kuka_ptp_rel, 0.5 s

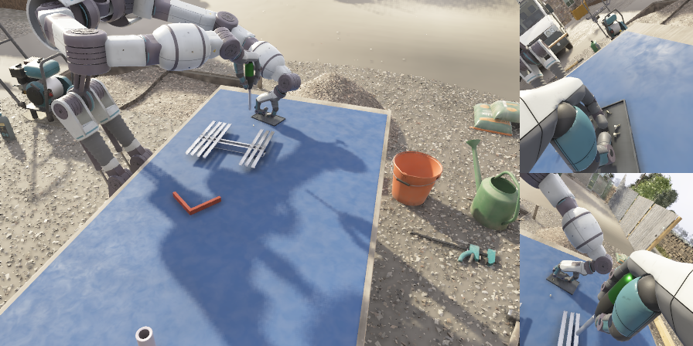R joints 117 43 -100 99 111 -37 -26, 744 -21 328, 8 18 -98, 32 93 19, 21, tips 22 35 153, 34 77 155, 9 77 154. L joints 92 30 -96 55 99 -104 -159, 720 300 4, -3 0 -100, 100 -9 -3, 0, tips 24 -44 133, 27 -73 135, 9 -55 93. Torso joints 493. Base. Camera 1231 -1426 968, -24 77 -59, 95 31 2

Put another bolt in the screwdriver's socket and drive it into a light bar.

R: PTP_REL {A1 -0.03, A2 -0.02, A3 0.02, A4 -0.07, A5 0.05, A6 -0.03, A7 -0.06}
R: GRIP(6.1)
L: PTP_REL {A1 -0.17, A2 -0.23, A3 0.10, A4 -0.46, A5 -0.16, A6 0.02, A7 -0.22}
